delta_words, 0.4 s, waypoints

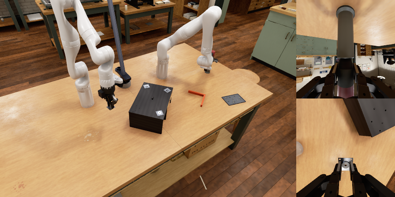R -200 736 780, 0 100 0, 71 0 -70, 19. L 551 790 1418, 44 38 81, -88 0 48, 35. Camera 932, 1 66 75, 100 -2 0

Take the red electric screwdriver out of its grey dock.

R right 111 up 15 away 21 cw 4 close 19 L right 1 near 1 tipaway 0 close 10
